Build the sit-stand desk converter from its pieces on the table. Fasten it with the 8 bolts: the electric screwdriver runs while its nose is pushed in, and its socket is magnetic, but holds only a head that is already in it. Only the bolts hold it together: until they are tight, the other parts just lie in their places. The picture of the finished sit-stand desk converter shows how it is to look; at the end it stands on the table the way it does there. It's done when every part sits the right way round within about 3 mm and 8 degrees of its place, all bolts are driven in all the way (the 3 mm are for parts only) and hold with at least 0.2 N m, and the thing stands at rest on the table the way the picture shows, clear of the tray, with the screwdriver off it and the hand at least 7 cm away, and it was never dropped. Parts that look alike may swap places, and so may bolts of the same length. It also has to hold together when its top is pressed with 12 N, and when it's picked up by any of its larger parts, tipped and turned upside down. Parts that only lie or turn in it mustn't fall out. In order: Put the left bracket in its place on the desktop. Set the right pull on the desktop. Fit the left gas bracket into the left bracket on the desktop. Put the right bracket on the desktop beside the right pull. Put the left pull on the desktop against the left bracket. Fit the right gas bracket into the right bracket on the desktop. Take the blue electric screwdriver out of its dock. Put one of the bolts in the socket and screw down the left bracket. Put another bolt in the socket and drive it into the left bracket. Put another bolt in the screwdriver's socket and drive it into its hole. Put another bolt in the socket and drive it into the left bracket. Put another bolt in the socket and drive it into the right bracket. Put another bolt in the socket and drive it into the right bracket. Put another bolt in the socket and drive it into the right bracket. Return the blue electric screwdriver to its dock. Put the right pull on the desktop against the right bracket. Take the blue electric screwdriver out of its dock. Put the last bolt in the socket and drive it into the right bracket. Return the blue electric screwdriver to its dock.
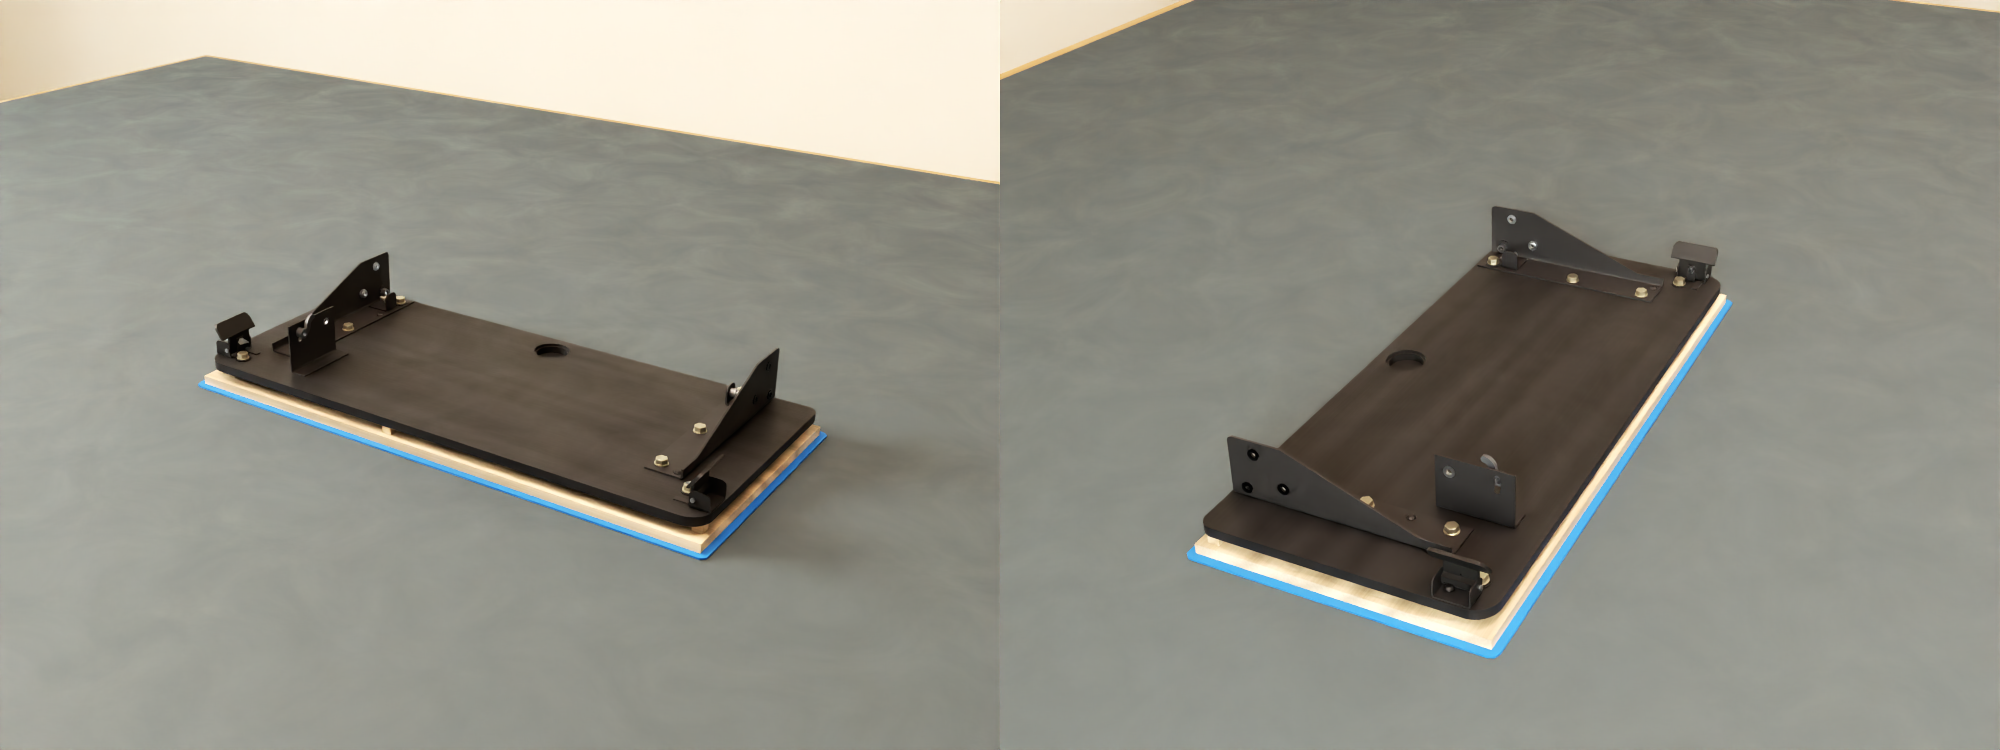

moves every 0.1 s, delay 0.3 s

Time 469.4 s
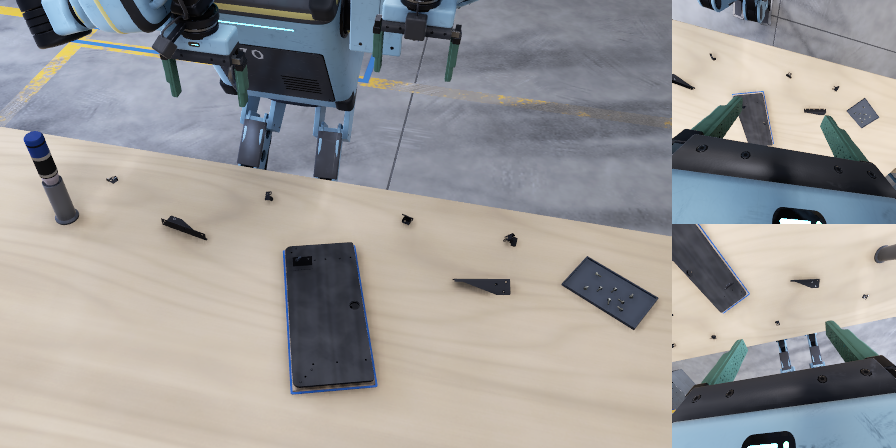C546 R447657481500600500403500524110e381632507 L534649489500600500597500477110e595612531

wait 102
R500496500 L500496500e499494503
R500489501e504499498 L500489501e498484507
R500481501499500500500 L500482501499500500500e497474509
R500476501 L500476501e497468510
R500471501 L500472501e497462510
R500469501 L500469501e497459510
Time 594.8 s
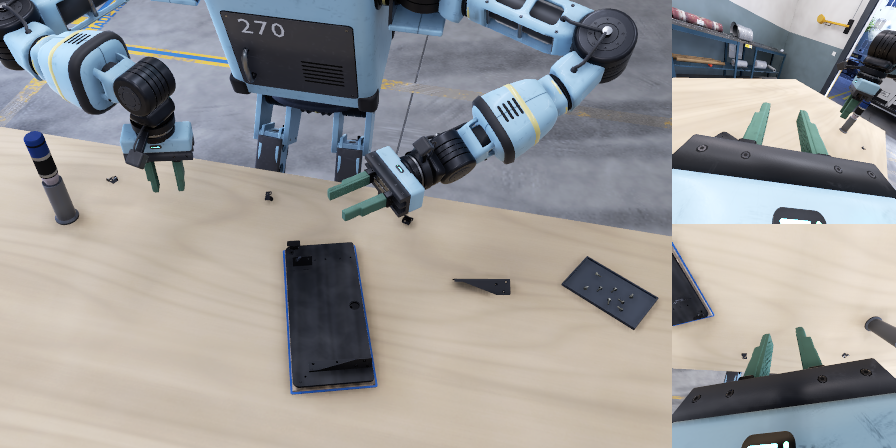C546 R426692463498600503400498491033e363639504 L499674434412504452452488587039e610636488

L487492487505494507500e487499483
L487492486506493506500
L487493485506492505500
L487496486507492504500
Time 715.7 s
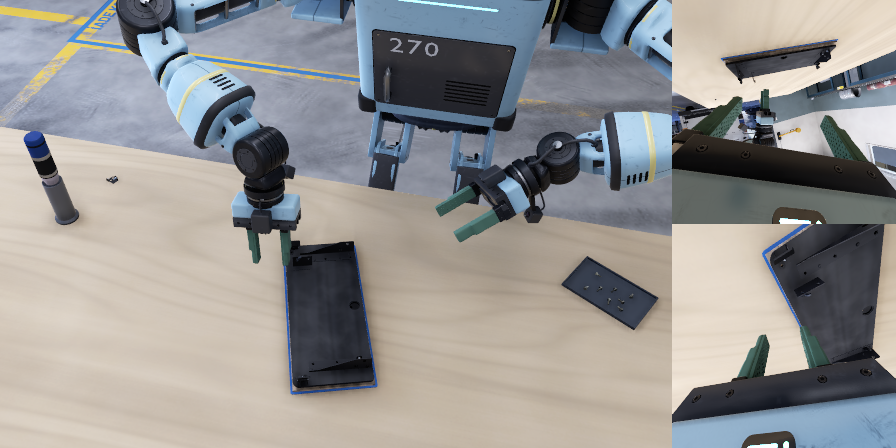C546 R469719448503597476598493483044e417634513 L549696445415543470511458410110e667645455

R470502540503507499500
R468501539504507499500
R466502539504506499500
R465501537503506500500
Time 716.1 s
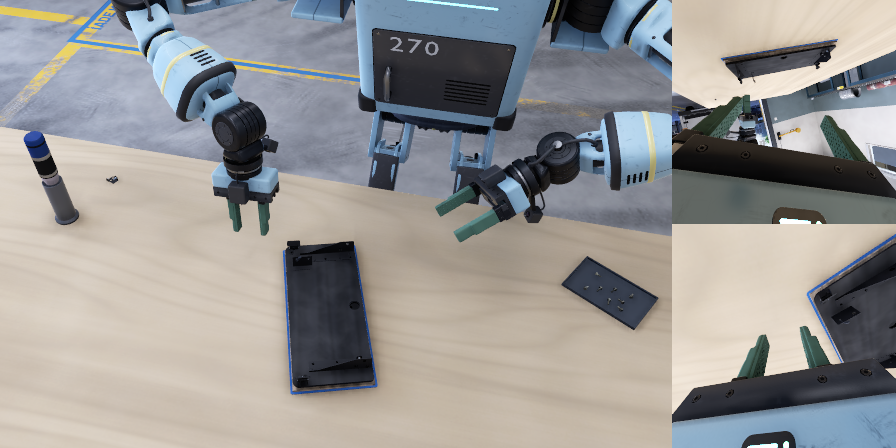C546 R459719464503598480596492474044e411633528 L549696445415543470511458410110e667645455

R463500536503507500500
R461500533504507500500
R458501530504507500500e507500541
R457501528503507500500
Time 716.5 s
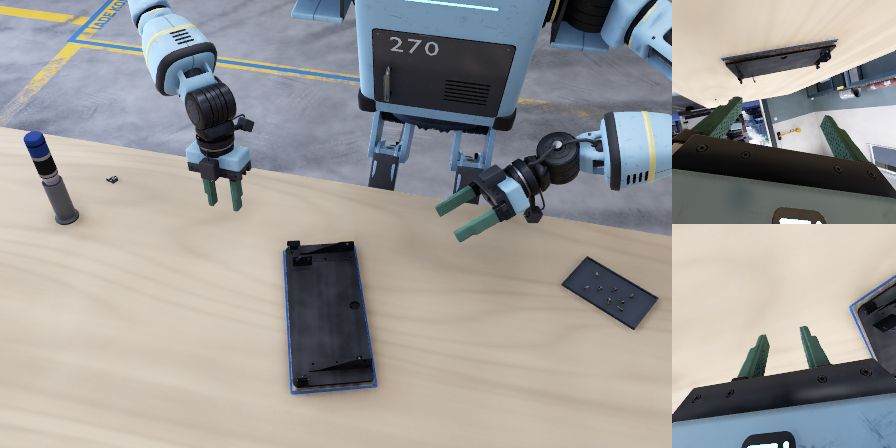C546 R444720481502599485593492464044e409633551 L549696445415543470511458410110e667645455

R456502527503506500500
R455502526503506500500e508500525
R455502526503507500500
R456501526503507500500
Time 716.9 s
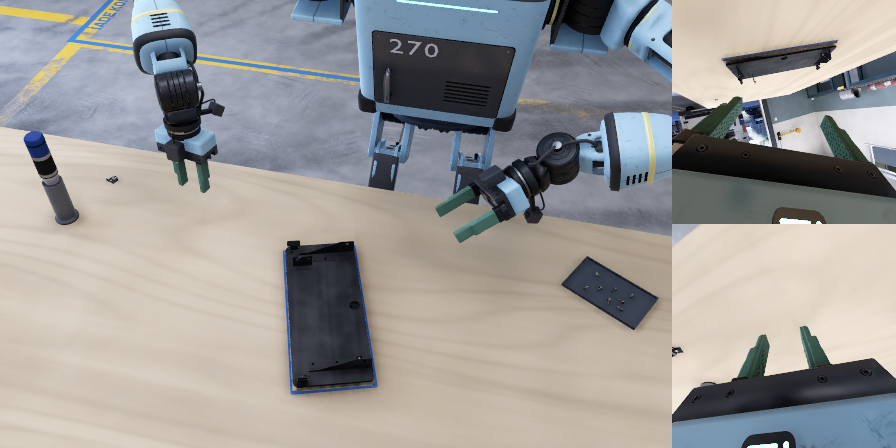C546 R426720495501599490588494454044e412632570 L549697445415543470511459410110e667645455

R456502525504506500500e505501512
R456504523503506500500 Le499499502
R456506520503506500500e500501500
R458507516502505501500
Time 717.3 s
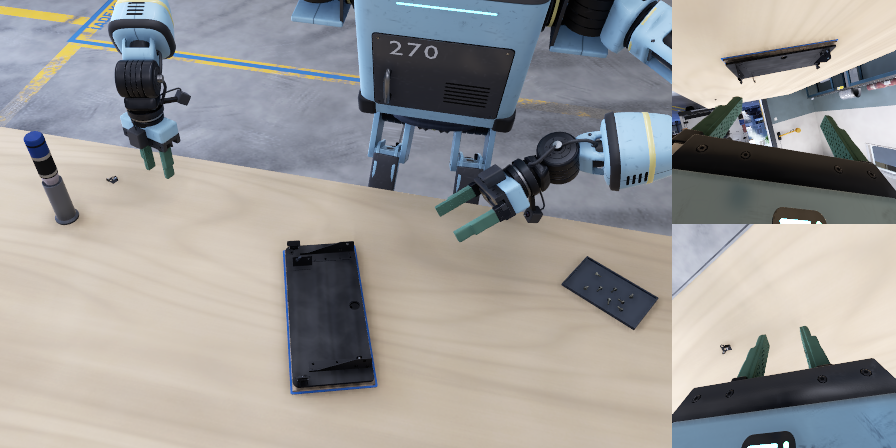C546 R406721507501600494583496445044e415632579 L549696445415543470511458410110e668645455

R466511513503504501500
R474505507501503501500
R483505505501502500500
R490503502
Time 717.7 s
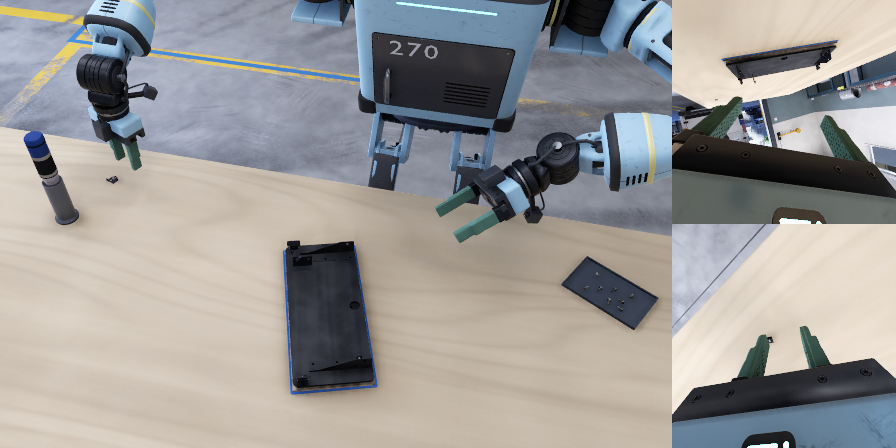C546 R387724517501600498578498438044e416633580 L549697445415543470511459410110e668646455

hold
R500500500500500501500
hold
hold
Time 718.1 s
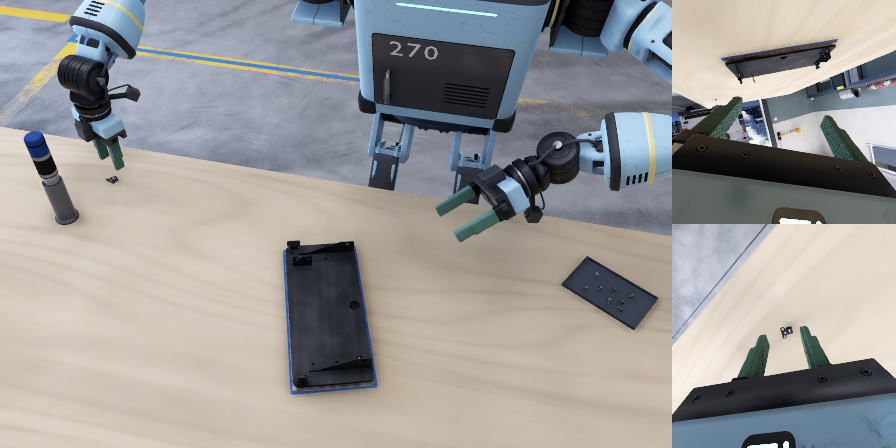C546 R379726519501600500576499435044e414633576 L549696445415543470511458410110e668646455

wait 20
R500500500500500500494
R500502500
R502505499500499500500
R503510498500498500494
